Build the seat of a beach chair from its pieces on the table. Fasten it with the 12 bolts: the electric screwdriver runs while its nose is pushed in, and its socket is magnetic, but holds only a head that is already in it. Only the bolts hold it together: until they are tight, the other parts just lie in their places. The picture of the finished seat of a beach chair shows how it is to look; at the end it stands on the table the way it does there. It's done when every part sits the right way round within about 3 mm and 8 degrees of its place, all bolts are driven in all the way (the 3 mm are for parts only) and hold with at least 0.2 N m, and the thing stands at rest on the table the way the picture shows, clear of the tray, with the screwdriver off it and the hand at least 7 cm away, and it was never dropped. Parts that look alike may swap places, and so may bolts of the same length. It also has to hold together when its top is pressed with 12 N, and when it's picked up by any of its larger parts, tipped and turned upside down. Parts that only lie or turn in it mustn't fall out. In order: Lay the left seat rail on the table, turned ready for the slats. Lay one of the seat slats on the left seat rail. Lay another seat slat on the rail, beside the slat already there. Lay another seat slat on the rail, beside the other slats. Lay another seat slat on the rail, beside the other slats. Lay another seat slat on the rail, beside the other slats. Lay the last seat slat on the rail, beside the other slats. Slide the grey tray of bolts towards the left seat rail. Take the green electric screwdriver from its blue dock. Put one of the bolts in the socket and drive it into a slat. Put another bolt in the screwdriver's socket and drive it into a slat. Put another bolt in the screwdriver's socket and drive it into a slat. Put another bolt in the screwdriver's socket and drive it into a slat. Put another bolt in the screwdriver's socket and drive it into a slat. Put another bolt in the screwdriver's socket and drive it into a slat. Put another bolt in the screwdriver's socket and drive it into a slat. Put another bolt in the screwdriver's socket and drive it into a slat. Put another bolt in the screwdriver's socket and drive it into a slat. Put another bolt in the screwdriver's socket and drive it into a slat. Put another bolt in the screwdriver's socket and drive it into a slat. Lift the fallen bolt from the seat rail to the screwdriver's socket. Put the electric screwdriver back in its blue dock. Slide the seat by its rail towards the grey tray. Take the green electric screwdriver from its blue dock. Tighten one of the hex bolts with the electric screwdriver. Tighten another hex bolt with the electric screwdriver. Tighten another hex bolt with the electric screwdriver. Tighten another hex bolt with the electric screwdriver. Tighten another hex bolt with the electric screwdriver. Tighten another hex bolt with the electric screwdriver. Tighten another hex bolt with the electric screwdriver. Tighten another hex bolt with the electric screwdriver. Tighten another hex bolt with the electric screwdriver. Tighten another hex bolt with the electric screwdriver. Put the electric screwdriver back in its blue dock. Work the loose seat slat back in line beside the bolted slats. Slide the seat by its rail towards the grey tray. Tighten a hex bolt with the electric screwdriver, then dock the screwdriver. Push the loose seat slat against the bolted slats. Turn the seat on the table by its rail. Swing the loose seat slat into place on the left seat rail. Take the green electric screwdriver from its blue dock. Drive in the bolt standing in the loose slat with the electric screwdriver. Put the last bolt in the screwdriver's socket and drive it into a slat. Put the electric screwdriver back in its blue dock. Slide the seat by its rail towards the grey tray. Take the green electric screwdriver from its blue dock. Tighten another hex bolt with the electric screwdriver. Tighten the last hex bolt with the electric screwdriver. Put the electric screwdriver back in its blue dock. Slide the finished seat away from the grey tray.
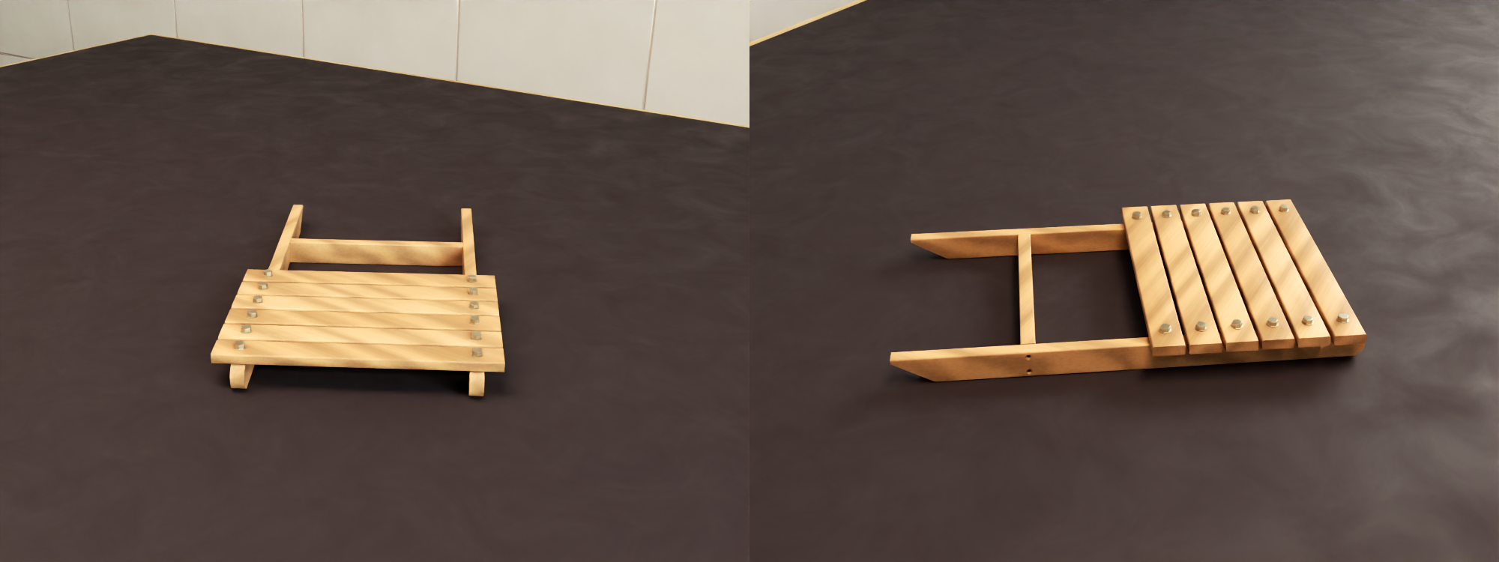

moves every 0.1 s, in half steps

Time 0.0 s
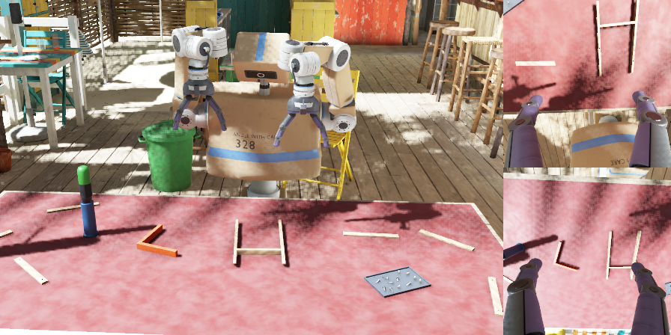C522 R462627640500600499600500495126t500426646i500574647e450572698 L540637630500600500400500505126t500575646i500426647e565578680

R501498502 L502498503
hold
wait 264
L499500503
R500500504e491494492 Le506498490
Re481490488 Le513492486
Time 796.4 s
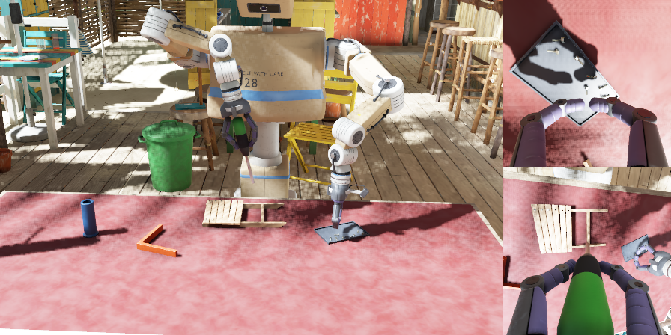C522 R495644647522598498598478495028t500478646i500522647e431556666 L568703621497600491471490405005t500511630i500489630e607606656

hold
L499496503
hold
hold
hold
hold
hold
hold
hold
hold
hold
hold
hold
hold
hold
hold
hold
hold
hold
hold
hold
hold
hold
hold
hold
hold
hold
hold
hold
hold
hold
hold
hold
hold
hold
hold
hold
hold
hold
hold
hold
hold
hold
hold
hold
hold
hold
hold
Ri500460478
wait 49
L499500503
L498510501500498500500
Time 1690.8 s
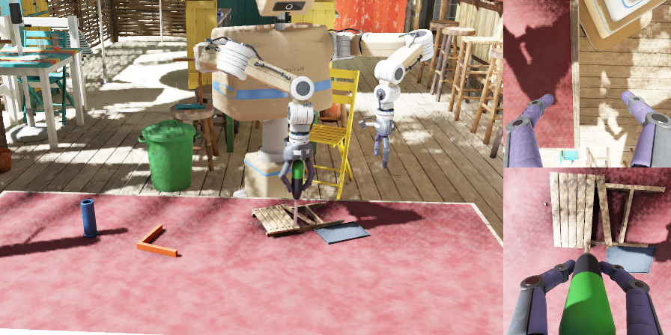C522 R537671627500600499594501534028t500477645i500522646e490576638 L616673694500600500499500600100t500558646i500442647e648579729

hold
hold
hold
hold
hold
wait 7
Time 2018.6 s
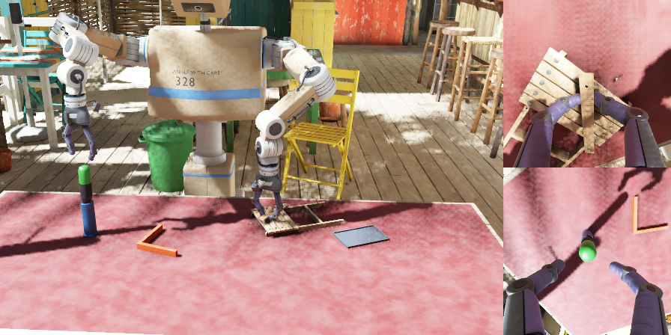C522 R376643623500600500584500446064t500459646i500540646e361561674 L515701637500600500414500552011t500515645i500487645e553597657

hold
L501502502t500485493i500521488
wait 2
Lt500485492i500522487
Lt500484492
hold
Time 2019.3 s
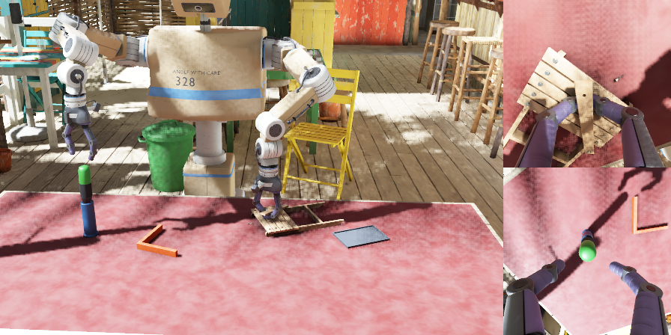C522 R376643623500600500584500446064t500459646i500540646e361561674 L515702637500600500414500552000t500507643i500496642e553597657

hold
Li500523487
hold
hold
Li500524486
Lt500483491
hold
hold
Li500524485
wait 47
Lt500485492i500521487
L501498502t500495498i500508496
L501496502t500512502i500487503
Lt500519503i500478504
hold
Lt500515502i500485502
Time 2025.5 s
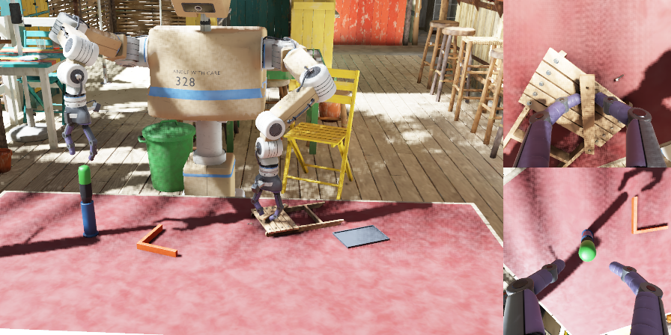C522 R376643623500600500584500446064t500459646i500540646e361561674 L515701637500600500414500552023t500521645i500482646e553597657

Lt500510501i500490501
L502500503t500508501i500492501
Li500492501
hold
Lt500504500i500492501
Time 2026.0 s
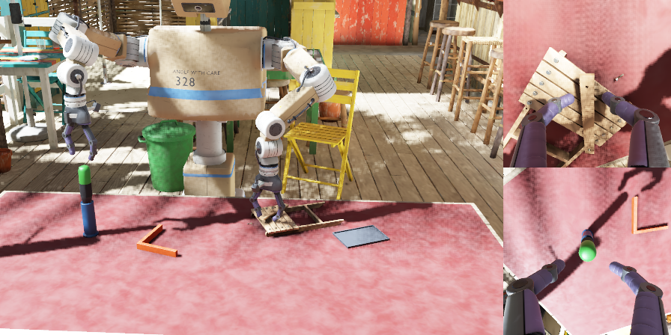C522 R376643623500600500584500446064t500459646i500540646e361561674 L515701637500600500414500552040t500530646i500473646e553597657

hold
L499498503t500502500
L501492502t500499500
L501484502t500496500
L499474503i500501500
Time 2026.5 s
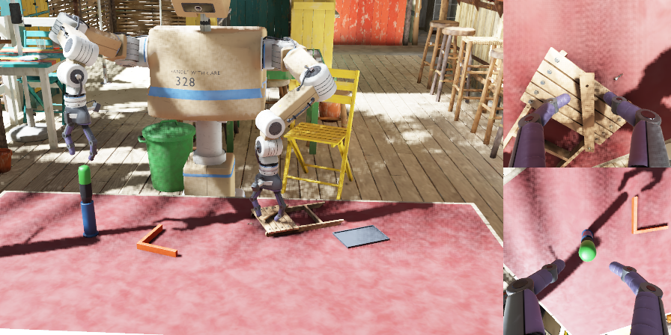C522 R376643623500600500584500446064t500459646i500540646e361561674 L515700637500600500414500552048t500531646i500467647e553596657

L500468504t500497500i500504500
L502466503i500505500
L502472503500494500500t500498499i500502499
L502482503502480499500t500494499i500507498
L501488502502462499500t500491498i500512497
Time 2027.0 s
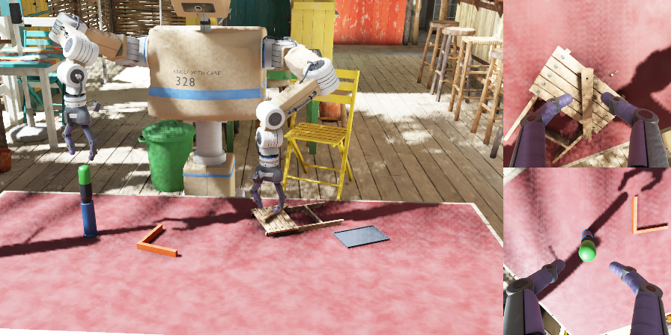C522 R376643623500600500584500446064t500459646i500540646e361561674 L516693637500600500412500547039t500527646i500472646e555592657

L498492501500444500500t500489497i500515496
L500492500500432500500t500492499i500510498
L500494500500426500500t500492498i500510497
L501494497499424498500t500495500i500505500
L499494498499422498500t500494499i500507499
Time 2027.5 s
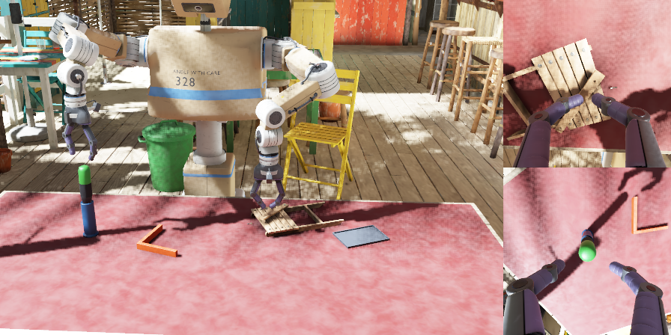C522 R376643623500600500584500446064t500459646i500540646e361561674 L515692637500600500401500489009t500514643i500488642e556594658

L496496498500422500500t500497500i500503500
L499498498500424500500t500495499i500506498
L498498497500426500500t500495499i500506498
L498498497500426500500t500495499i500506499
L498498497498436501500t500496499i500505499
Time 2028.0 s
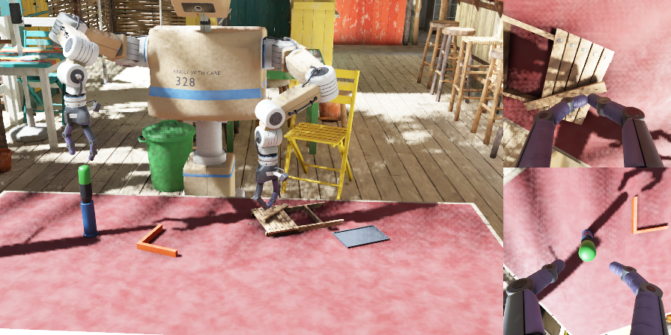C522 R376643623500600500584500446064t500459646i500540646e361561674 L514692636500600500430500429000t500508643i500494642e556598658

L499498498499450498500t500496499i500505499
L498498501499468498500t500495499i500506498
L498498501
Lt500495499i500507498
Lt500494498
Li500508497
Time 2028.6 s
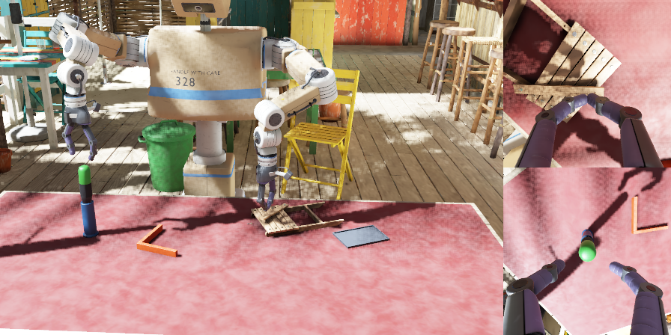C522 R376643623500600500584500446064t500459646i500540646e361561674 L514692635501600500450500413000t500506644i500494643e556599659

Lt500493498i500509497
Lt500493497
Li500509496
Lt500492497i500510496
hold
hold
Lt500492496i500511495
hold
hold
Lt500492496
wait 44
L500502504
L500510507
L500518507
L499518505
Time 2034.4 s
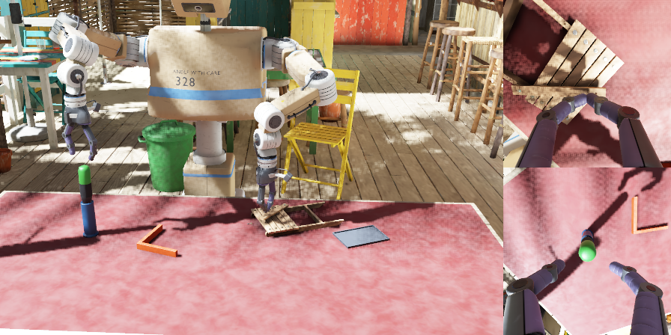C522 R376643623500600500584500446064t500459646i500540646e361561674 L514694636501600500450500413000t500506645i500494644e555601659

L499514503
L499508503
L501506502
L502506503
L502508503
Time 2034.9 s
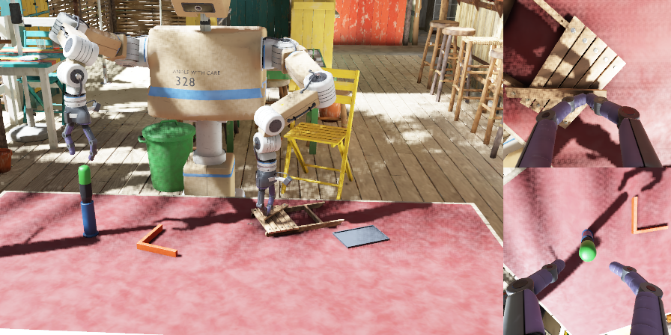C522 R376643623500600500584500446064t500459646i500540646e361561674 L514697636501600499450500413000t500505644i500494644e555602659

L500510504i500512495
L500512504
L503514505
L503516505t500494498
L504516507
L504518507
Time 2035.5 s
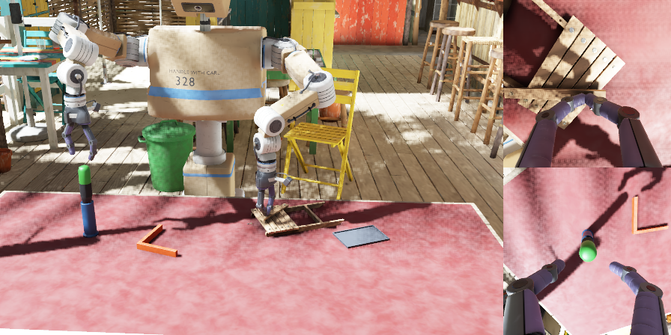C522 R376643623500600500584500446064t500459646i500540646e361561674 L514697635500600499450499413000t500504643i500493645e555602659

L504522507
L504524507
L504526507502500499500
hold
L503528510
L503530510
hold
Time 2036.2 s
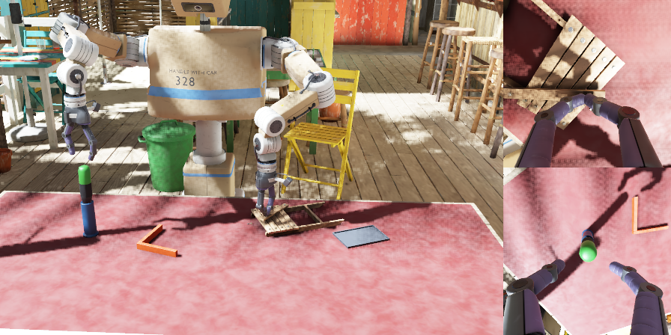C522 R376643623500600500584500446064t500459646i500540646e361561673 L513697635500600499450499413000t500503642i500492644e555603659

L505532509
hold
hold
hold
hold
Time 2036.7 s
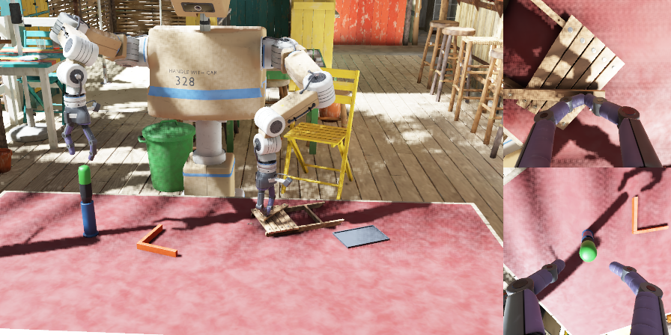C522 R376643623500600500584500446064t500459646i500540646e361561673 L513697635500600499450499413000t500502642i500491644e555603659

L504532511
hold
hold
hold
hold
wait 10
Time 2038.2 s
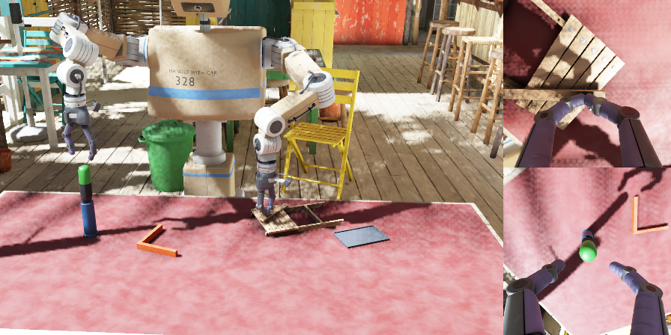C522 R376643623500600500584500446064t500459646i500540646e361561673 L513698635500600499450499413000t500502642i500492644e555603659

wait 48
L503530510
L503528510
hold
L505526509
L505524509e492508498
L507524508502496499500
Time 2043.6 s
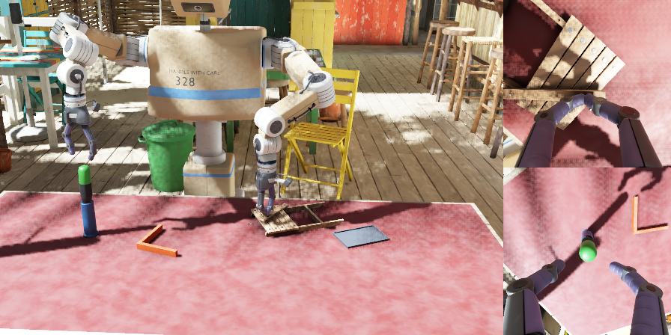C522 R376643623500600499584500446064t500459646i500540646e361561673 L513698635500600499450499413000t500502642i500492644e554602659

L508524507502494499500
L510524506502494499500
L512524505501494497500
L514524504501494497500
L514526504501494497500
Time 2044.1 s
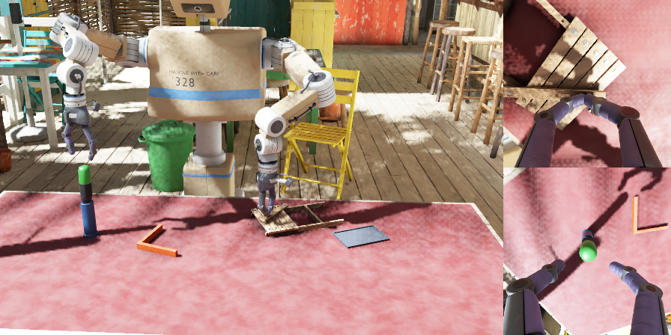C522 R376643623500600499584500446064t500459646i500540646e361561673 L514698635500600500454500411000t500502642i500492644e555602659

L515526503501494497500
L515526503501494497500
L515526503501494497500
L514526504499494498500
L512526505
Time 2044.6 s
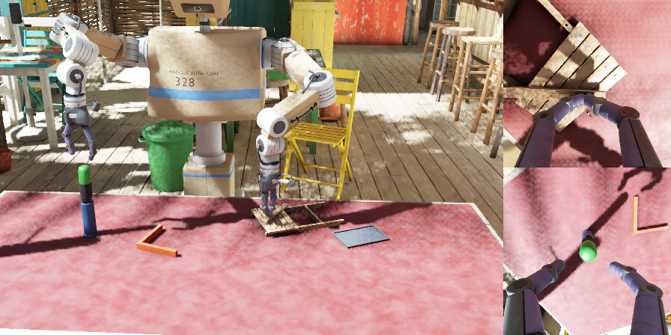C522 R376643623500600500584500446064t500459646i500540646e362561673 L516698634500600500459499409000t500502642i500492644e556602659

hold
hold
hold
hold
hold
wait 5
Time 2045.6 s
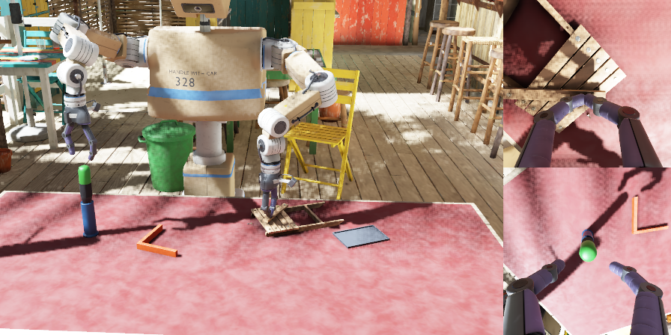C522 R376643623500600500584500446064t500459646i500540646e361561673 L516698633500600499459499409000t500502642i500492644e556602659

L506526506502500499500
hold
hold
hold
hold
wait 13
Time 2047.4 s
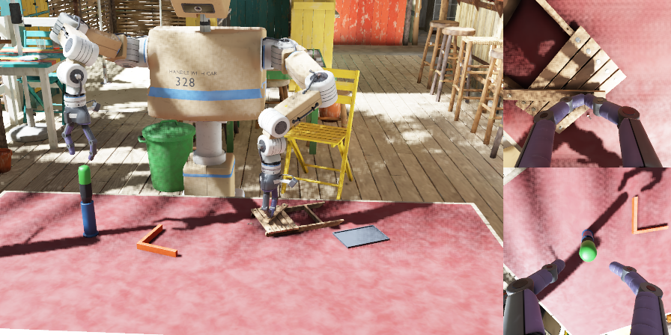C522 R376643623500600500584500446064t500459646i500540646e361561673 L517698633500600499459499409000t500502642i500492644e556602659

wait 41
L502524511
hold
hold
hold
hold
hold
hold
hold
hold
L502526508502498499500
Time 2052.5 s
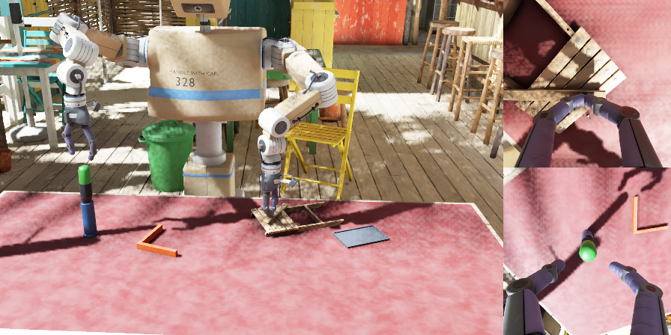C522 R376643623500600500584500446064t500459646i500540646e361561673 L517698633500600499459499409000t500502642i500492644e556602659

L507526508502496499500
L510526506502494499500
L514526504501492497500
L515526503501490497500
L520528502501488497500
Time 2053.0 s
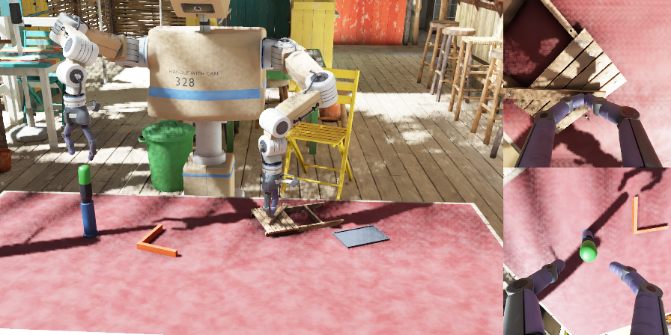C522 R376643623500600499584500446064t500459646i500540646e361561673 L517698633500600500464500407000t500502642i500492644e557602659

L522528501501486497500
L523528500501488497500
L523530500501488497500
L526530501501486497500
L528530500501486497500
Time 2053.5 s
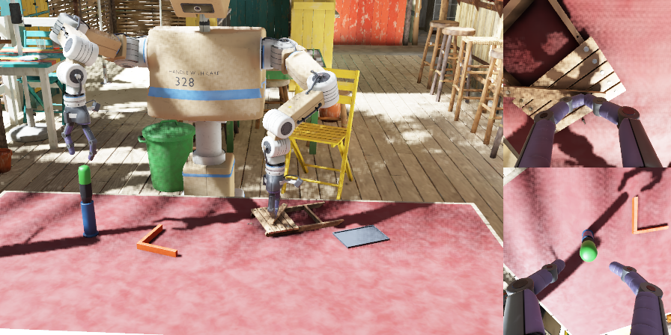C522 R376643623500600499584500446064t500459646i500540646e362561673 L520698632499600500475500403000t500502642i500492643e558603660

L528530500501486497500
L529530502500486496500
L529530502500488496500
L529530502500488496500
L527530503500488496500
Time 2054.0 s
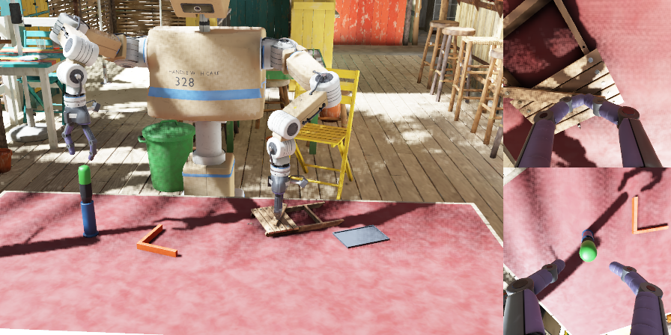C522 R376643623500600500584500446064t500459646i500540646e362561673 L523699631499600500485500401000t500502642i500492643e561603661

L522528506501490497500
L517528506
hold
hold
hold
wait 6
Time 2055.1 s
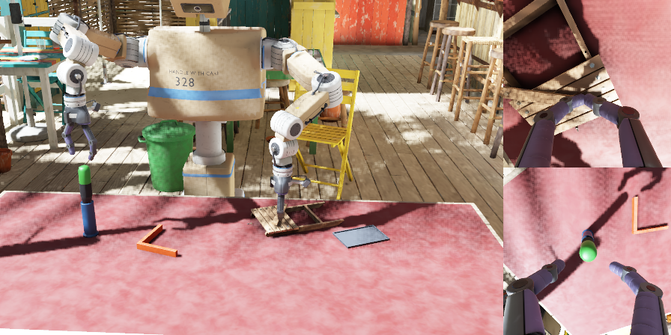C522 R376643623500600500584500446064t500459646i500540646e362561673 L525699631499600500489500401000t500502642i500492643e561604662

hold
hold
hold
hold
hold
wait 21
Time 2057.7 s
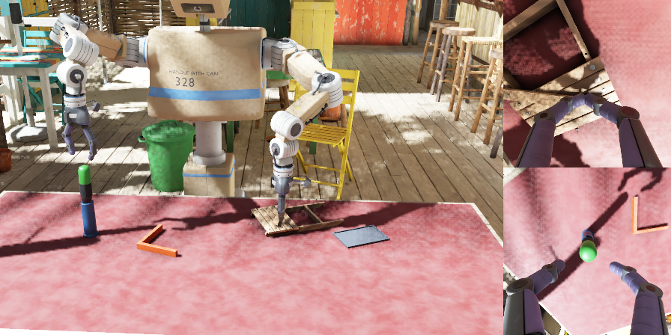C522 R376643623500600500584500446064t500459646i500540646e362561673 L526699631499600500489500401000t500504644i500493642e561604662

Li500511498
hold
hold
hold
hold
Li500511496
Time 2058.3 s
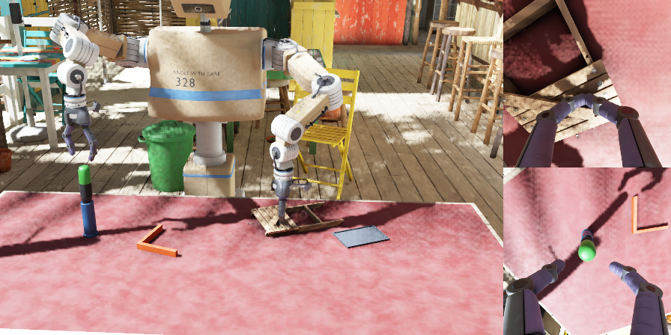C522 R376643622500600500584500446064t500459646i500540646e361561673 L526702631500600501490501401000t500503643i500494644e561605662

hold
hold
hold
hold
hold
hold
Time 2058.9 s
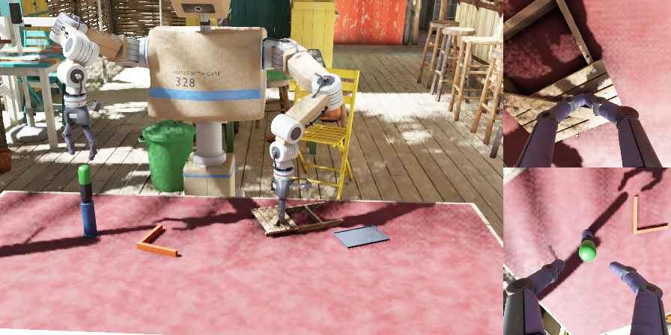C522 R376642623500600500584500446064t500459646i500540646e361561674 L526702631500600500490500401000t500503643i500494644e561605662

hold
hold
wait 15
Lt500493497i500513494
L502500503t500487493i500521488
L502494503t500485492i500525486
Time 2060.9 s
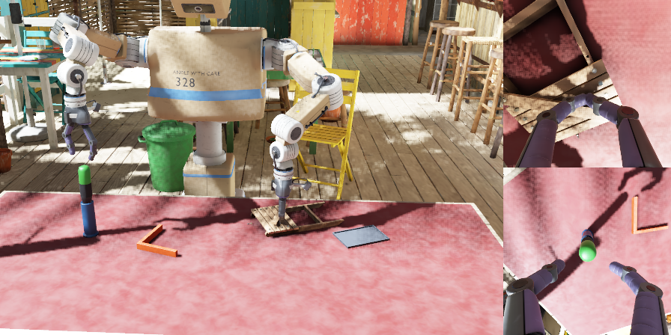C522 R376643623500600500584500446064t500459646i500540646e361561674 L526702631500600500490500401000t500503644i500495644e561605662

L502488503t500485491
L502480503t500484491
L499500503
L499508503
hold
